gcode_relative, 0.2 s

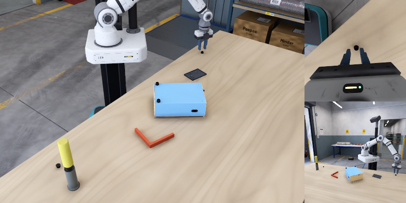R -87 598 41, 0 0 -100, -28 96 0, 29. Base. Camera 1716 123 978, -80 6 -60, 8 100 0

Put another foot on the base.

G91 G1 X-0.8 Y0.6 Z-4.7 A-0.1 B-0.3 C0.3 S29.0
